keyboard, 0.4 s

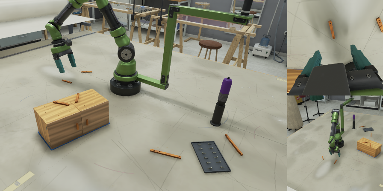R -383 497 1101, 28 95 -13, 41 0 91, 82. Camera 1348, 3 51 86, 100 -6 0

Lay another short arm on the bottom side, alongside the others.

> a10 f46 w6 k6 l13 x10
